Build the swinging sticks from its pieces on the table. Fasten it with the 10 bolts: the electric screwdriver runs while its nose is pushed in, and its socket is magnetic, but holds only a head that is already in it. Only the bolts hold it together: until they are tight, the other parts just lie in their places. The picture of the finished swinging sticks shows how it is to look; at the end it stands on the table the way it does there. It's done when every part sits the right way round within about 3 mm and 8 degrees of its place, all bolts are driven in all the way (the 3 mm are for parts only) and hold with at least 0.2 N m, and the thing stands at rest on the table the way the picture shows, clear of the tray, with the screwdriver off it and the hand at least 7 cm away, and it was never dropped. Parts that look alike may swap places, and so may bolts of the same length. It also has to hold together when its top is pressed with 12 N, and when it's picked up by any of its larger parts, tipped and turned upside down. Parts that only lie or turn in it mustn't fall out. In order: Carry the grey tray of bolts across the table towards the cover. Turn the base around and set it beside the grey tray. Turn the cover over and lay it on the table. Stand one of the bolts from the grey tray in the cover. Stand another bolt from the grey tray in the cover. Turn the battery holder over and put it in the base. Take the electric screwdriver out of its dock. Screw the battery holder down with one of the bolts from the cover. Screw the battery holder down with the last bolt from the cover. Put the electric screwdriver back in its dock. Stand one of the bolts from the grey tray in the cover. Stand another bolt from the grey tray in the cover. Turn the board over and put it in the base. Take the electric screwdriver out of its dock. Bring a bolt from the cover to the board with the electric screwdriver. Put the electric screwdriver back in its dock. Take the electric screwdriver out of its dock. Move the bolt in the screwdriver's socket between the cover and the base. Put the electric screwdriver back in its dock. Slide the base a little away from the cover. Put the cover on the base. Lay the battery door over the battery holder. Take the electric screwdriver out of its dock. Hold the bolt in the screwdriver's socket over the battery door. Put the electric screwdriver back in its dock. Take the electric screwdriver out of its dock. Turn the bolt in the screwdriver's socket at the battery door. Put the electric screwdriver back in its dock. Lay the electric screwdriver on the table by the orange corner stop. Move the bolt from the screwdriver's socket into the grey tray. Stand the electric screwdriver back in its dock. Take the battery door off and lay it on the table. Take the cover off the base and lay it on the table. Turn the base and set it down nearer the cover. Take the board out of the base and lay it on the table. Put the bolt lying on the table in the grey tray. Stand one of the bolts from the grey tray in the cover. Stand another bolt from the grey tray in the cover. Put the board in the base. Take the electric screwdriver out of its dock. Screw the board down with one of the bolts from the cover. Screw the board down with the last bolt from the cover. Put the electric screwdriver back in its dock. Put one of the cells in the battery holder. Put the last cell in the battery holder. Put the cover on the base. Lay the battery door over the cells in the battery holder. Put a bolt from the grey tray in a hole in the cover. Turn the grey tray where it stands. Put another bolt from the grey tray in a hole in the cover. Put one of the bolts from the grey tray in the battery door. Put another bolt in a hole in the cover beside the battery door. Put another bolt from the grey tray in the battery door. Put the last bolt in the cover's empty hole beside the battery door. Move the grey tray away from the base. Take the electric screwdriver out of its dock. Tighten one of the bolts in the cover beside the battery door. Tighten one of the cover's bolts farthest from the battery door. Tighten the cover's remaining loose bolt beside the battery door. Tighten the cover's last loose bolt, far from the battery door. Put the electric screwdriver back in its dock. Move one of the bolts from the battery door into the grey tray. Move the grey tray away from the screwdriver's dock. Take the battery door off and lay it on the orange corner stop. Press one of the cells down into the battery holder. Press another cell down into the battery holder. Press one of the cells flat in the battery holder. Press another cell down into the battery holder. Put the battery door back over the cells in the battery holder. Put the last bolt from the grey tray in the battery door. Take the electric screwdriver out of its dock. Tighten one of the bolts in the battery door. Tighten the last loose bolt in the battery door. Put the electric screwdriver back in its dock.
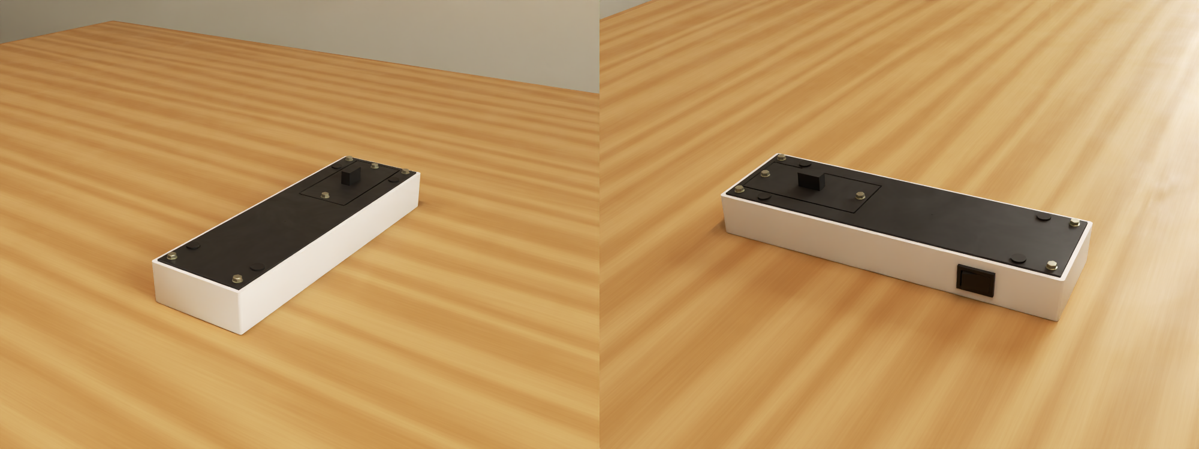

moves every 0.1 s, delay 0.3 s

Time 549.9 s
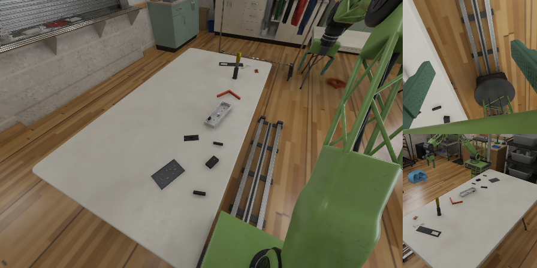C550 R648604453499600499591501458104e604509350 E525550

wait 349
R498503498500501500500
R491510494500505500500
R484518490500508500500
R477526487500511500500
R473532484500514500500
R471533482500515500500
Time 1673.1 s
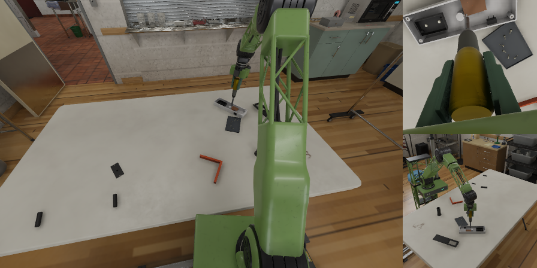C548 R555641482489599489577501437034e556518389 E502548

hold
hold
hold
hold
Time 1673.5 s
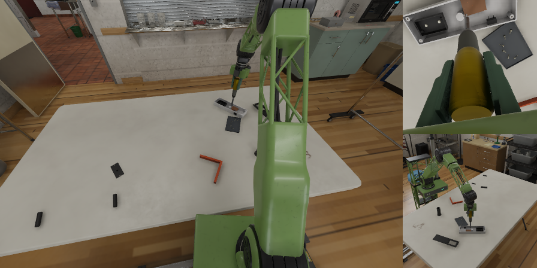C548 R555641482489599489577501437034e556518389 E502548

hold
hold
hold
hold
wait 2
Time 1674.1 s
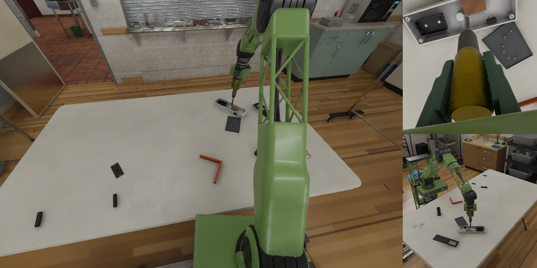C548 R555641482489599489577501437034e556518389 E502548

hold
hold
hold
hold
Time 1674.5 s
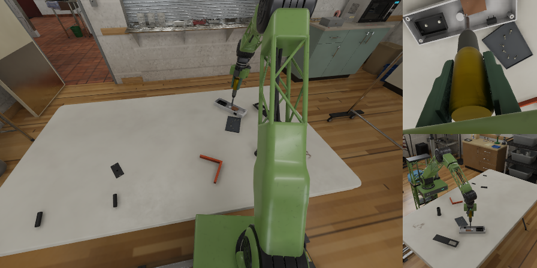C548 R555641482489599489577501437034e556518389 E502548

hold
hold
hold
hold
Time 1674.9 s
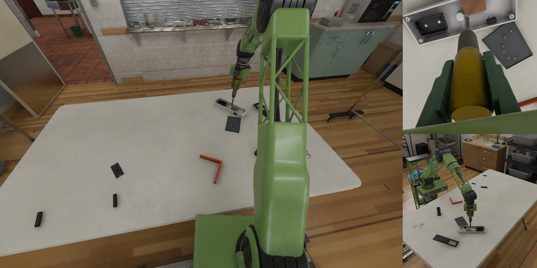C548 R555641482489599489577501437034e556518389 E502548

hold
hold
hold
hold
hold
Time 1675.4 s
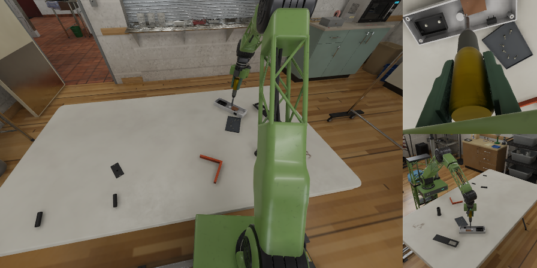C548 R555641482489599489577501437034e556518389 E502548

hold
hold
hold
hold
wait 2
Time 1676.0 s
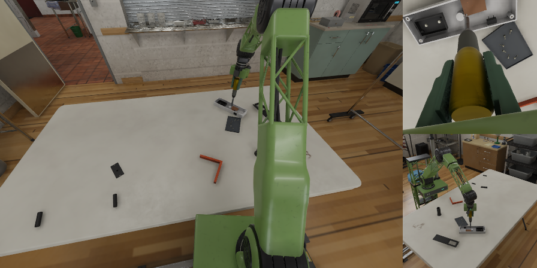C548 R555641482489599489577501437034e556518389 E502548

hold
hold
hold
hold
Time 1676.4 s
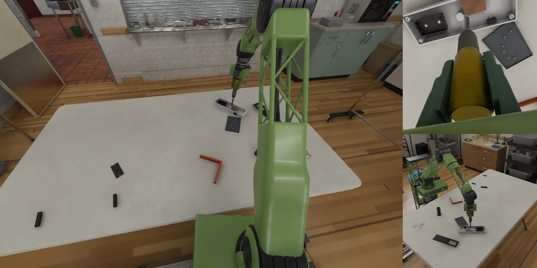C548 R555641482489599489577501437034e556518389 E502548

hold
hold
hold
hold
hold
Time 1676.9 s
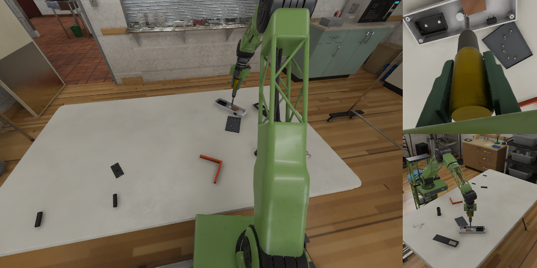C548 R555641482489599489577501437034e556518389 E502548

hold
hold
hold
hold
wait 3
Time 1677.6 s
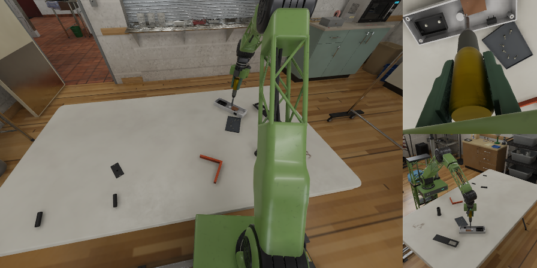C548 R555641482489599489577501437034e556518389 E502548

R501492501
R503482502499501500500
R516482506500504500500
R532492511500508500500
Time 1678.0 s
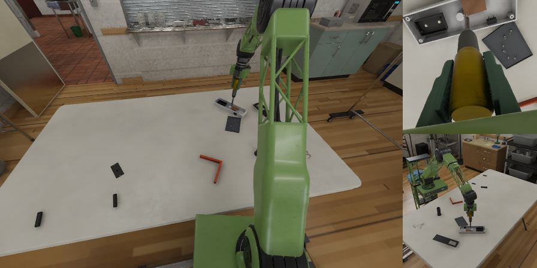C548 R555641482489599489577501437034e556518389 E502548

R544500513500511500500
R547503514500512500500
R548501514501512500500
R547500515501512500500
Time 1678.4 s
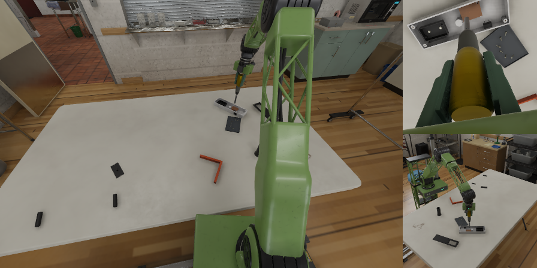C548 R563636485488599489573501432034e560518389 E502548

R548500516500512499500
R550501518500512499500
R548502516500511500500
R544501513500510500500
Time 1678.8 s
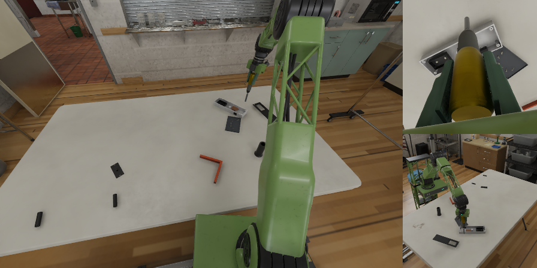C548 R584636491486599492559501419034e573524393 E502548

R534501510500508500500
R523501507501506500500
R513500503
R505499501500501500500
